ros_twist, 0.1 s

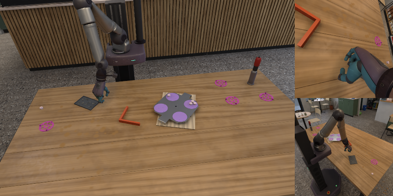R 378 -121 44, -26 15 -95, 80 -51 -30, 16, tips 17 25 106, 17 69 108, 6 43 74, -10 40 66, -21 39 60. Base. Camera 1453 87 877, -78 5 -62, 10 99 -4

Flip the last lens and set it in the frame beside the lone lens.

twist: {linear: {x: -0.008, y: -0.217, z: 0.001}, angular: {x: 0.00, y: -0.12, z: -0.12}}
gripper: {position: 0.016}
thumb: {thumb_x: 0.000, thumb_y: 0.000, thumb_z: 0.000}
index: {index_x: 0.000, index_y: 0.000, index_z: 0.000}
middle: {middle_x: 0.000, middle_y: 0.000, middle_z: 0.000}
ring: {ring_x: 0.000, ring_y: 0.000, ring_z: 0.000}
little: {little_x: 0.000, little_y: 0.000, little_z: 0.000}
cmd_vel: {linear: {x: 0.000, y: 0.000}, angular: {z: 0.00}}
